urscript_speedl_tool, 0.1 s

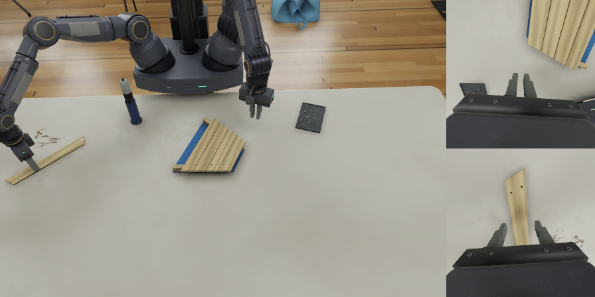R -725 975 755, 0 100 0, -66 0 75, 60. L 85 897 888, 1 100 0, -92 1 40, 12. Base. Camera 1011, -3 77 63, 100 4 0

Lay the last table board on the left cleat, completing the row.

speedl(in_tool([0.000, 0.000, 0.000, 0.00, 0.00, 0.00]), a=5) # right
rq_move(117) # right
speedl(in_tool([0.000, 0.000, 0.000, 0.00, 0.00, 0.00]), a=5) # left
rq_move(227) # left
set_base([0.000, 0.000, 0.00])
